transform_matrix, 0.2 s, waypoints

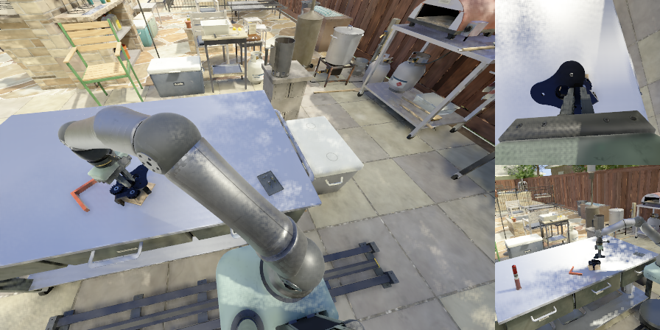R 429 485 133, -1 -1 -100, -90 43 0, 11. Base. Head -13 52. Camera 6 133 651, 60 -14 -79, -23 -97 0
matrix: -0.427 -0.904 -0.006 0.429 -0.904 0.427 -0.010 0.485 0.012 0.001 -1.000 0.133; gripper: 0.011
base: 0.000 0.000 0.000
head: -0.233 0.902

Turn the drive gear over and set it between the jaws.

matrix: -0.426 -0.905 -0.001 0.429 -0.905 0.426 -0.009 0.485 0.009 -0.003 -1.000 0.134; gripper: 0.000
base: 0.001 0.035 0.001
